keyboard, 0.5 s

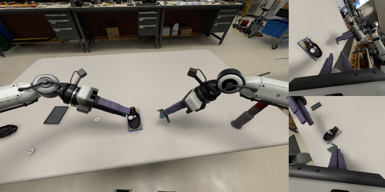R 102 415 285, -57 81 13, 59 29 76, 3. L -76 359 245, 87 49 -4, 46 -83 -31, 32. Base. Head 2 47. Camera 521, 0 73 68, 100 0 0

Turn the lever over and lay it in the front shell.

R> a30 r33 s35 k14 e11 j22 x2 L> d9 r30 s40 k13 q4 l22
